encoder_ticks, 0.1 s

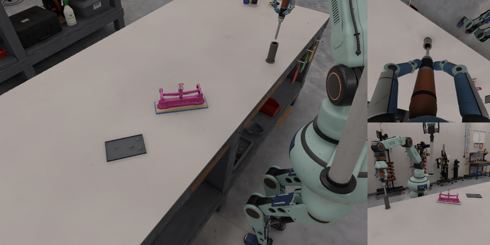R joints 52 35 68 8 72 -144, 372 -461 271, 0 1 -100, 0 100 1, 22, tips 0 -25 146, 13 8 144, -14 8 144. Torso joints 253. Base. Camera -22 788 836, 42 -54 -73, -79 -61 -1
2635,2444,2822,2136,2862,414,22,0,-25,146,13,8,144,-14,8,144,253,0,0,2048

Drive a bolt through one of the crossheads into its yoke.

2635,2442,2819,2136,2868,414,7,0,5,129,-15,-11,120,13,-11,121,253,0,0,2048
